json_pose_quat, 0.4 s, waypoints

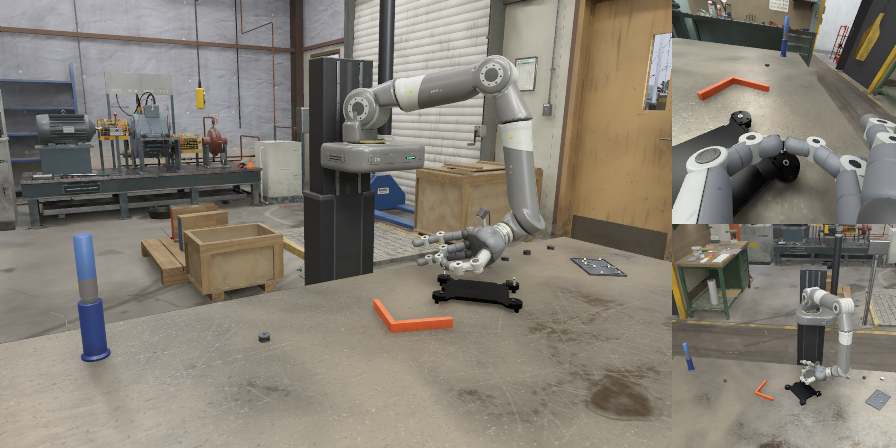R 475 -40 52, -9 -94 -32, -100 7 7, 2, tips 0 -14 158, 30 105 171, 0 11 160, -30 106 171. Base. Camera 1342 -880 426, -84 50 -22, 51 86 0
{"arm": {"position": [0.475, -0.040, 0.052], "rotation": [0.445, 0.570, -0.580, 0.376], "gripper": 0.002, "thumb": [0.000, -0.014, 0.158], "index": [0.030, 0.105, 0.171], "middle": [0.000, 0.011, 0.160], "ring": [-0.030, 0.106, 0.171]}, "base": [0.000, 0.000, 0.000]}

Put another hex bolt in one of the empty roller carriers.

{"arm": {"position": [0.472, -0.049, 0.051], "rotation": [0.450, 0.569, -0.568, 0.388], "gripper": 0.000, "thumb": [0.000, -0.011, 0.156], "middle": [0.000, 0.007, 0.158], "ring": [-0.030, 0.106, 0.170]}}
